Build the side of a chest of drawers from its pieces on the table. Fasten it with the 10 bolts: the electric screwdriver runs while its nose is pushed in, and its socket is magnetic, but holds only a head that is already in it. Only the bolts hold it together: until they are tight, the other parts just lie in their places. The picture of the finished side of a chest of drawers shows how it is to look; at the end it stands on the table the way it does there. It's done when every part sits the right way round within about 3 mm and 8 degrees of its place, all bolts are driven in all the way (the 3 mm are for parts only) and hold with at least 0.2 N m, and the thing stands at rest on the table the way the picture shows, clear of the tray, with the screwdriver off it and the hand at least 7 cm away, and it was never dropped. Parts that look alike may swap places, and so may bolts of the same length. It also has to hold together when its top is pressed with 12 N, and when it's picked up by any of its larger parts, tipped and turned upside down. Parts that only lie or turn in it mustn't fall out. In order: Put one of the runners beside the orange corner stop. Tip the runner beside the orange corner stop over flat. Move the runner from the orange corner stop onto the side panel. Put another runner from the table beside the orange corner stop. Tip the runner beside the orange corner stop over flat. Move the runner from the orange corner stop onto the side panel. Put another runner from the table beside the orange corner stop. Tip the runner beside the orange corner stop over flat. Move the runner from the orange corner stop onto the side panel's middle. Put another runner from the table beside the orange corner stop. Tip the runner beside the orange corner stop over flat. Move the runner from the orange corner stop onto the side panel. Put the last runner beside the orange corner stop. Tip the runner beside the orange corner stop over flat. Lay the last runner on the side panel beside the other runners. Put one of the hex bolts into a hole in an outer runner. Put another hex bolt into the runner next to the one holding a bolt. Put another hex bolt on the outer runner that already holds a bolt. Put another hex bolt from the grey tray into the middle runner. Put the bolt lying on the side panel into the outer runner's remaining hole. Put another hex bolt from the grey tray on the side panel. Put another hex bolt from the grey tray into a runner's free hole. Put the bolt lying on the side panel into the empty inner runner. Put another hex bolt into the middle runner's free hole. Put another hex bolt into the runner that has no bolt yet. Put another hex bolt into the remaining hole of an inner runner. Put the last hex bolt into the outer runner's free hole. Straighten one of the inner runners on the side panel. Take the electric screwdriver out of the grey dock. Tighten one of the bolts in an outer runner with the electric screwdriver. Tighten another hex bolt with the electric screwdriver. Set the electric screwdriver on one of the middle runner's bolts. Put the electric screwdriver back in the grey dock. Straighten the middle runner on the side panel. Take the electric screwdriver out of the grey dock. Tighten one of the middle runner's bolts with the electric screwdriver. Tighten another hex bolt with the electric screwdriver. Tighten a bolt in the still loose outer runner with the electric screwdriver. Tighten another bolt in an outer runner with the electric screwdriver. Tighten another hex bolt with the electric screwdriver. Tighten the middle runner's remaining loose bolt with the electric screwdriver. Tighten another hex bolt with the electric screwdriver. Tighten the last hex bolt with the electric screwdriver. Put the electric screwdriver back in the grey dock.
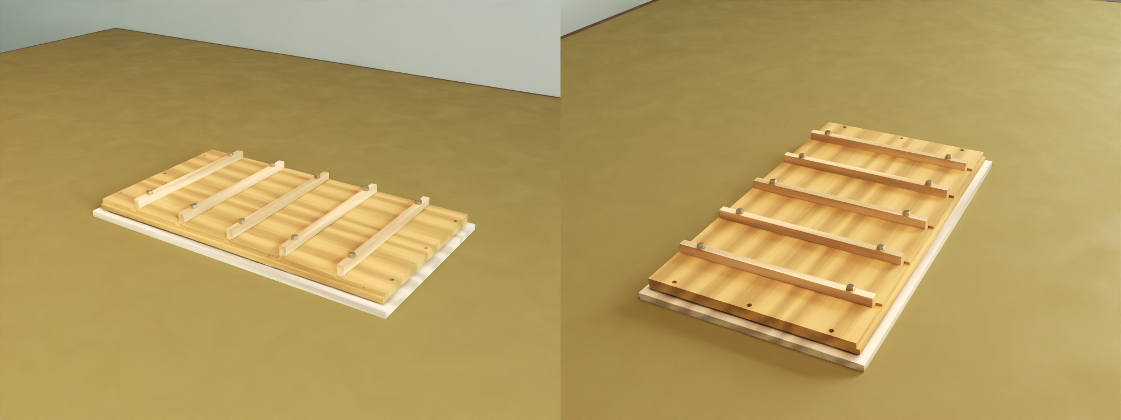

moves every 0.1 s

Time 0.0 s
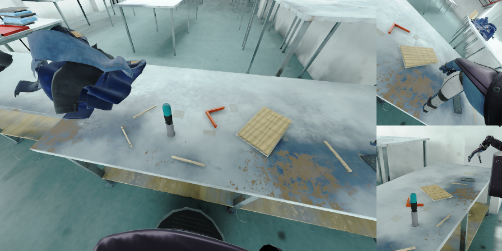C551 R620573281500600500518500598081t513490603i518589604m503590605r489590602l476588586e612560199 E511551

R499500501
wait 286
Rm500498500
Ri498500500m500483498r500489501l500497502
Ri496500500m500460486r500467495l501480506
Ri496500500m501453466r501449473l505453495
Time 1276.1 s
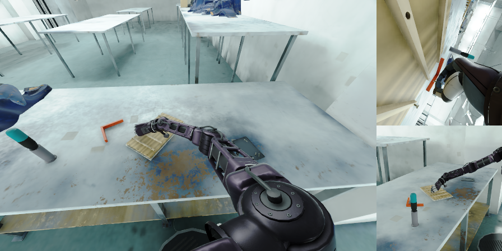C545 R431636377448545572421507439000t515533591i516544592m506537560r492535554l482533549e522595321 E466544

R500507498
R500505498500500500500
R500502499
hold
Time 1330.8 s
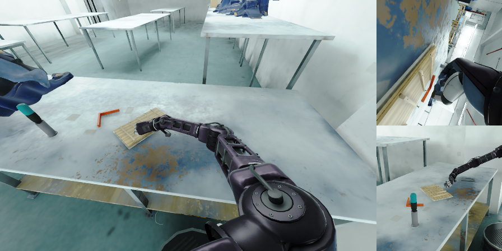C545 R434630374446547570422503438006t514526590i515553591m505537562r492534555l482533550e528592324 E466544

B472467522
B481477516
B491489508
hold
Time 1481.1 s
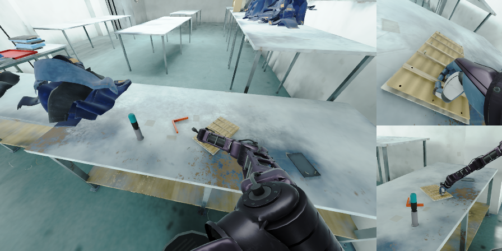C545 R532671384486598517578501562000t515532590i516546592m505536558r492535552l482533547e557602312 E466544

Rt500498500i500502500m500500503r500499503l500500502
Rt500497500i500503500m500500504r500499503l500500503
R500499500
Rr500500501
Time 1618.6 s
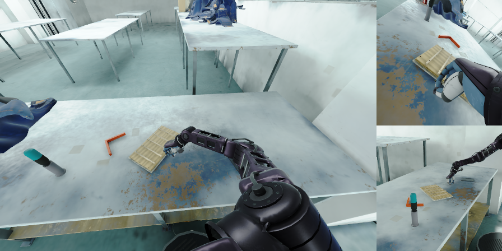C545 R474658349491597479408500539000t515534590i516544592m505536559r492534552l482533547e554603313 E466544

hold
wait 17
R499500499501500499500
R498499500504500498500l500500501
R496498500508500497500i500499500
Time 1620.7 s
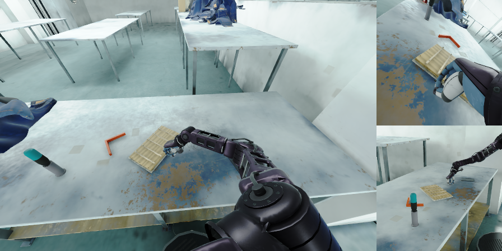C545 R474658349493598481408501539000t515534590i516544592m505536559r492534553l482533547e553603313 E466544

R494498501511499495500m500500501
R493498501513499494500r500500501
R492498501515499493500i500499499
R491498501516499493500
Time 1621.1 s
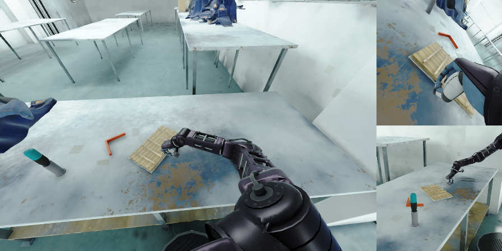C545 R472658350501600499407501538000t515534590i516544592m505536559r492534553l482533548e552603313 E466544

R490498502517499493500m500500501
R490499502517499492500
R490500502517500492500
R489499502517500493500
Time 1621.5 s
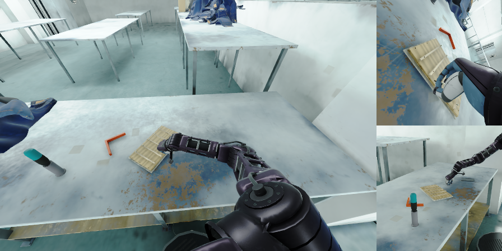C545 R469658352510598520407502537000t515534590i516544592m505536560r492534553l482533548e548606312 E466544

R490499502517499493500l500500501
R491499502517499492500
R491500502517499492500
R490500502517499492500
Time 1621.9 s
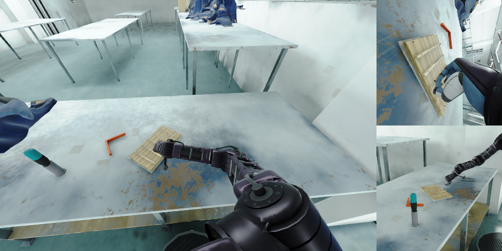C545 R465657354521587545407503537000t515534590i516544592m505536560r492534554l482533549e542610310 E466544

R490500502517499492500
R491499502517499492500
R491500502517500492500
R491500502518499493500
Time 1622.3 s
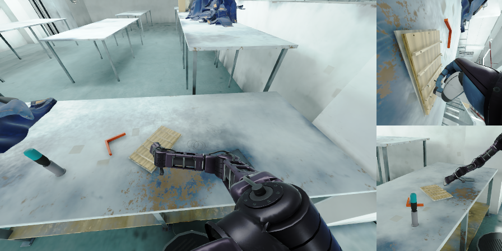C545 R462657356528573563407505536000t515534590i516544592m505536560r492534554l482533549e536613307 E466544

R491501502517499493500e484505495
R491502502516499493500
R492503502514499494500
R494505502511500495500
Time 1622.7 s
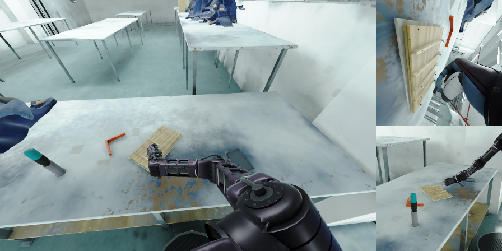C545 R458657358534553578407505536000t515534590i516544592m505536560r492534554l482533549e529616305 E466544

R496506501508500496500
R497505500505500498500
R499503500
hold
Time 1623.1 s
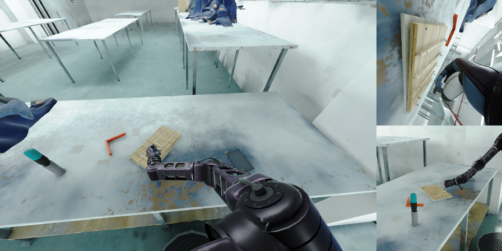C545 R457659359536543583407506537000t515534590i516544592m505536560r492534554l482533549e526617303 E466544

hold
hold
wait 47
R501499498498500501500
R502498498494500502500
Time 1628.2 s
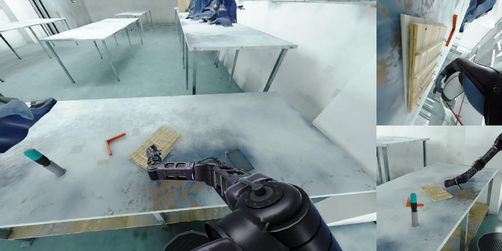C545 R457659359535544582407505537000t515534590i516544592m505536560r492534554l482533549e527617303 E466544

R505498497489500504500l500500499
R508498496486500506500
R509498495484500507500
R509498496483500507500
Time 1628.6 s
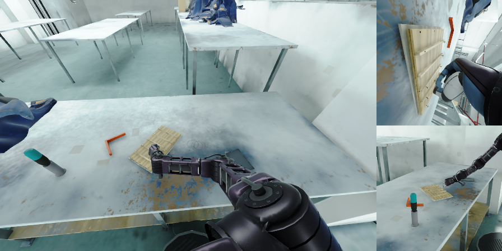C545 R460659357531564570407505536000t515534590i516544592m505536560r492534554l482533548e533615305 E466544

R508499496483500507500
R508500497483500507500
R508500496483501507500
R508498496483501507500
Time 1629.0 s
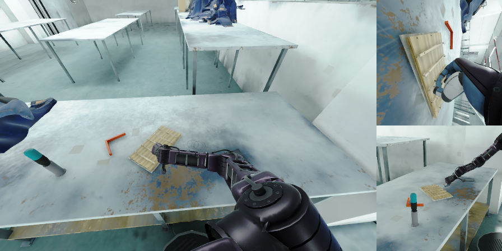C545 R463659355524580555406504535000t515534590i516544592m505536560r492534554l482533548e539612308 E466544

R508498496483500507500
R509499496483500507500i500499500
R509500495483500507500e515487508
R509500495482500507500
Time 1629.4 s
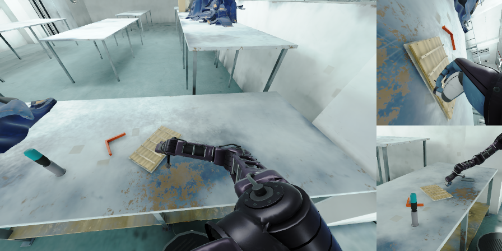C545 R467660353514594530406503534000t515534590i516544592m505536560r492534554l482533548e545608311 E466544

R509500496483500507500
R508500496483501507500i500499499
R509500496483501507500
R509500496483500508500
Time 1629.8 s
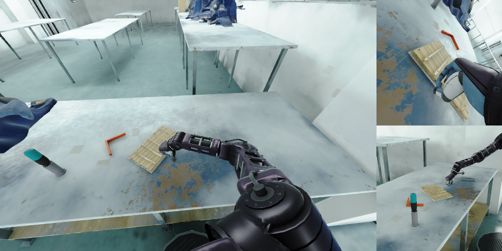C545 R470660351506599509406503534000t515534590i516544591m505536560r492534554l482533548e550604313 E466544

R509501497483500507500
R509501497483501507500
R507503498485501506500
R506507498488500505500
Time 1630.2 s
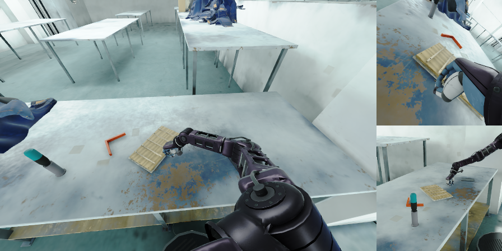C545 R474662349495598483406501534000t515534590i516544591m505536560r492534554l482533548e552602314 E466544

R503512498493500503500
R501516499497500501500
R500519499
R499520499500500500500
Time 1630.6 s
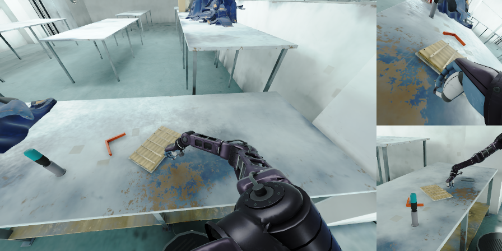C545 R474669349493597479406501534000t515534590i516544591m505536560r492534554l482533548e549604313 E466544

R499519499
R500516499
R500512499
R499508498
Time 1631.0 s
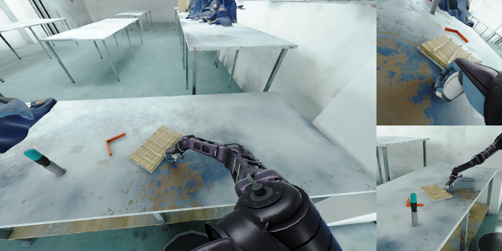C545 R474675349493597479406501534000t515534590i516544591m505536560r492534554l482533548e546607311 E466544

R499504498
R500501499
hold
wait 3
Rt500499500i500501500
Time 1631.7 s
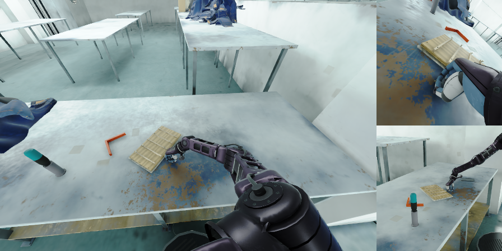C545 R474676349493597479406501534000t515534590i516544591m505536560r492534554l482533548e546608311 E466544

Rt500496500i499505500m500500501r500500501l501500501
Rt500493500i499508500m500500502
Ri499507500r500500502l500500501
Rl500500501
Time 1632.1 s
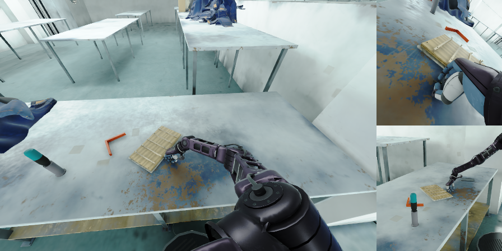C545 R474676349493597479406501534002t515528590i515551591m505536562r492534555l482533549e546608311 E466544

Rl500500501
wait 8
R500499499
R500497499
R501494501t500502500i500499500
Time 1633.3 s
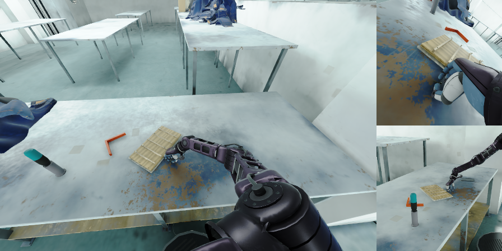C545 R474675349493597479406501534004t515527590i515552591m505536562r492534556l482533550e546608311 E466544

R503493504t501506498i501495498m500500499r500500499l500500499
R504492507t501511495i502491495m500500497r500500497l500500498
R506493510t501512494i502489494
R506494510t499496503i499503503m500500502r500500501l500500501
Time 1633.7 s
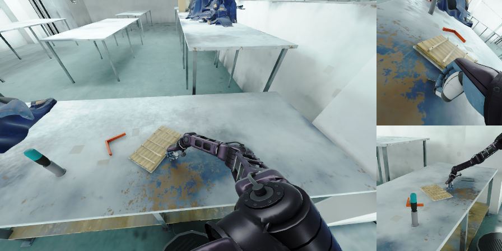C545 R476672352493597479406501534000t515535587i516545588m505536559r492534553l482533548e547606312 E466544

R503496505m500500502r500500502
Ri499505503m500500502
R500499499t500497501m500501501
hold
hold
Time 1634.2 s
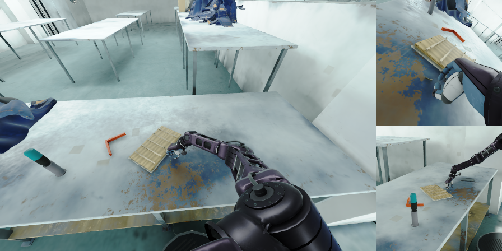C545 R477671353493597479406501534002t515529591i515550592m506537562r492534555l482533550e547606313 E466544

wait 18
R499500498t500499500i500501500
R498501496
R496503494500501500500
R495504492500502500500
